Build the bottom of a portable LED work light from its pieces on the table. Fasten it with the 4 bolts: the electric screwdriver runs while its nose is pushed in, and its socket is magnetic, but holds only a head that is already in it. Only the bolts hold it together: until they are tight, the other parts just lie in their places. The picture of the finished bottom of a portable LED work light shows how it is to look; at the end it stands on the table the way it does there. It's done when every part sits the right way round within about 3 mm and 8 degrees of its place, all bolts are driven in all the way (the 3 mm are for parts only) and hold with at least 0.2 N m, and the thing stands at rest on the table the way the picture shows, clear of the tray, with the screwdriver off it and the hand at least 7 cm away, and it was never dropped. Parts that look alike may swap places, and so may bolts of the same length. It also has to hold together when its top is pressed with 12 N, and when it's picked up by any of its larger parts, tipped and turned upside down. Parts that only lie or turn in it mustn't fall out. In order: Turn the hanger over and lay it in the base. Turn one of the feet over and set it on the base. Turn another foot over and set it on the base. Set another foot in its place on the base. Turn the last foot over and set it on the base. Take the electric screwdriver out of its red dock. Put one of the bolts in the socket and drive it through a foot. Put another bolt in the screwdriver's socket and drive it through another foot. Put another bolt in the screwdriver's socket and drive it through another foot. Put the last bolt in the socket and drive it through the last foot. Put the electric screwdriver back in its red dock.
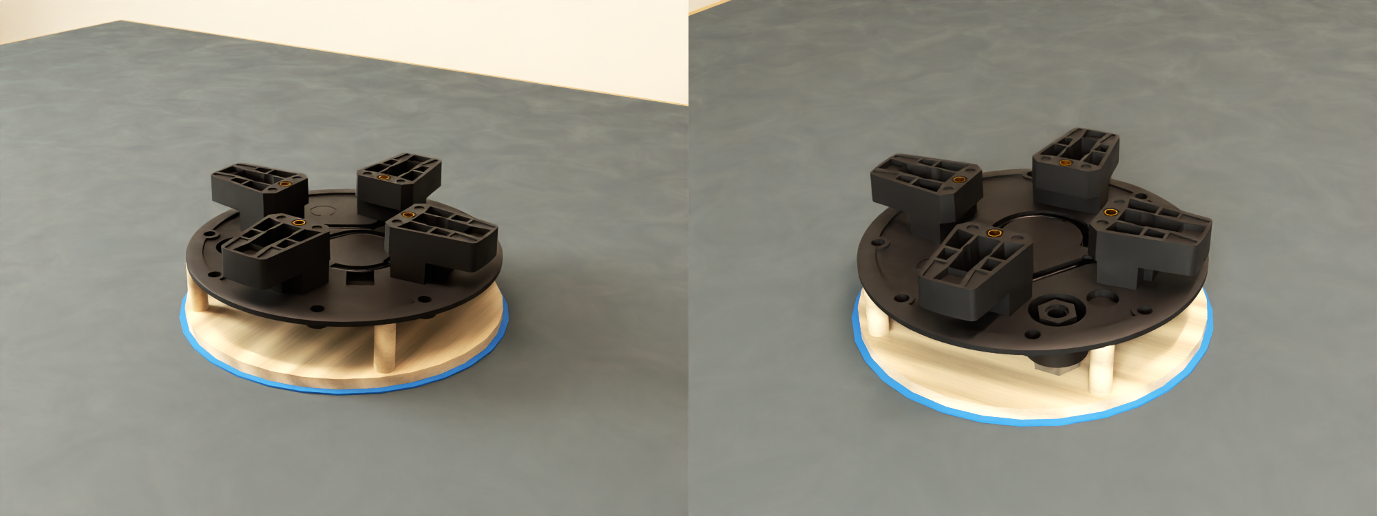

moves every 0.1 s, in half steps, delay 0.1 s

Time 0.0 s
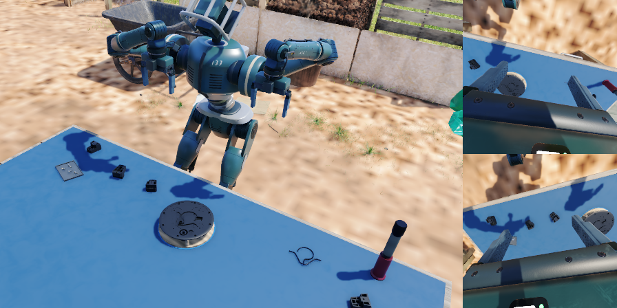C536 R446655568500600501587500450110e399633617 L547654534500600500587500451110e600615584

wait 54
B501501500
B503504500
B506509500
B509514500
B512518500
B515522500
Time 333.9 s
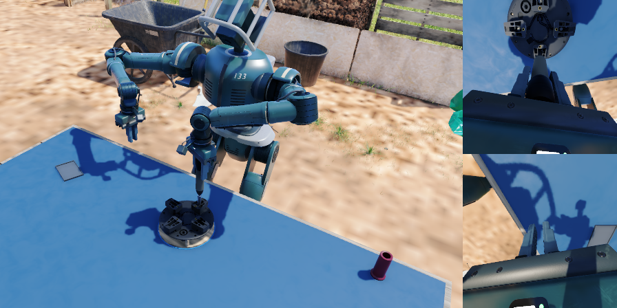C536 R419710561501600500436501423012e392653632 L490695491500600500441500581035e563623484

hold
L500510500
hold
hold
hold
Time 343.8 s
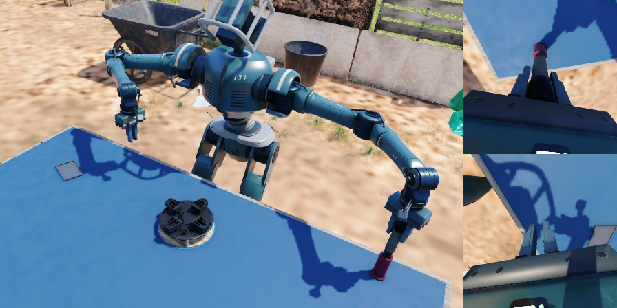C536 R419710561501600500436501423012e392654632 L639700435500600499441500581035e627648509

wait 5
L499500502
L499504502
L499506502
L500506500
L502506501
L500506500
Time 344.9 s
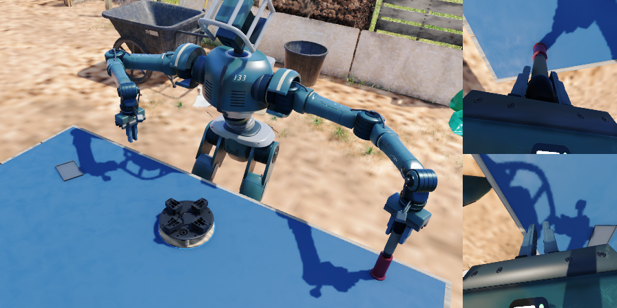C536 R419710561501600500436501423012e392654632 L639701435500600499441500581035e628648509

L500506500
L500506500
L500506500
L500508500
hold
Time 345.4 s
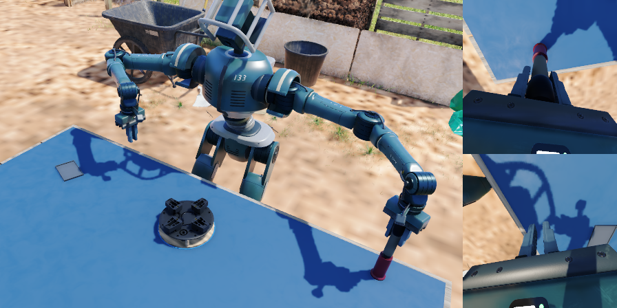C536 R419710561501600500436501423012e392654632 L639704435500600499441500581035e627649509

L500498500
hold
hold
hold
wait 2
L500500500500500500525
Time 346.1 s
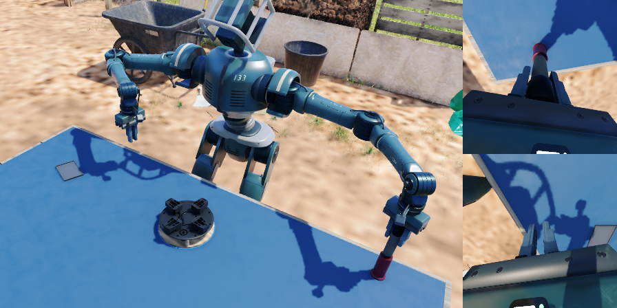C536 R419710561501600500436501423012e392654632 L639704435500600500441500581035e627649509

hold
hold
hold
hold
hold
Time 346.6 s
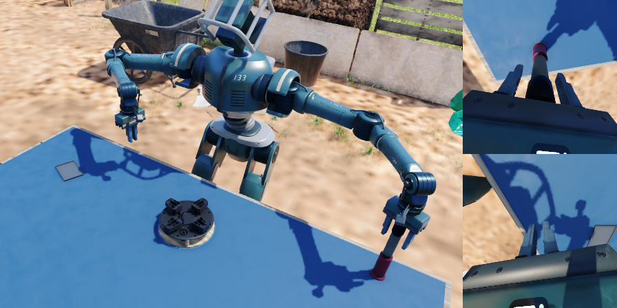C536 R419710561501600500436501423012e392654632 L639704435500600500441500581060e627649509

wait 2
L500498500
L500486500
L500470500
L502450501
L502434501
L502424501
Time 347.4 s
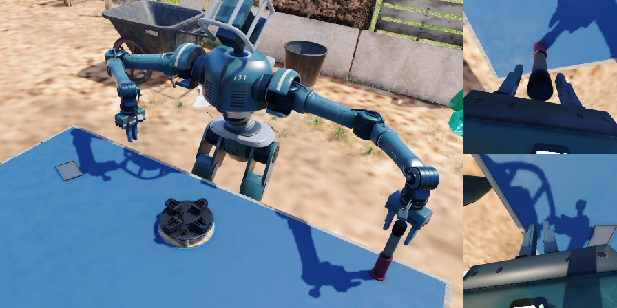C536 R419710561501600500436501423012e392654632 L639698435500600499441500581060e627648509

L501424498
L501440498
L498460499
L498480499
L500494500
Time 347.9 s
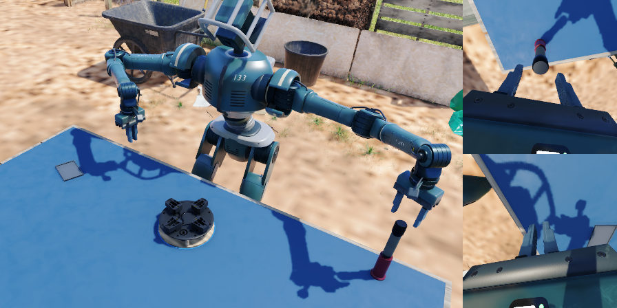C536 R419710561501600500436501423012e392654631 L639680435500600499441500581060e625645506

hold
hold
hold
hold
hold
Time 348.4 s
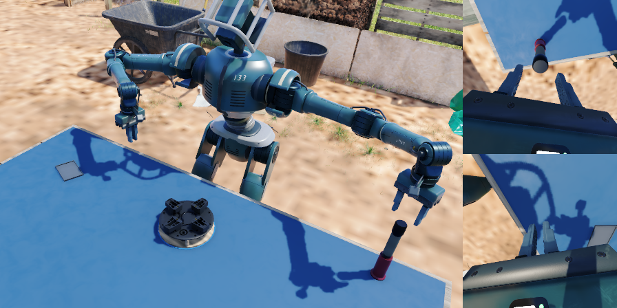C536 R419710561501600500436501423012e392654632 L639679435500600500441500581060e624645506

hold
hold
hold
hold
hold
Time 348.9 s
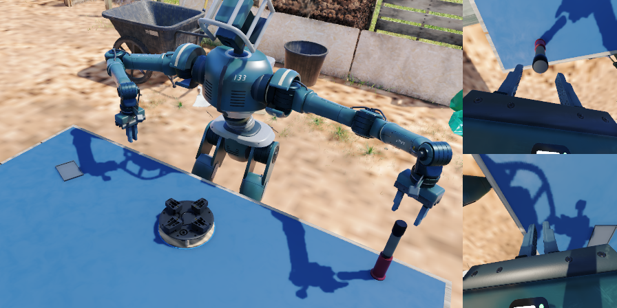C536 R419710561501600500436501423012e392654632 L639679435500600500441500581060e624645506

done
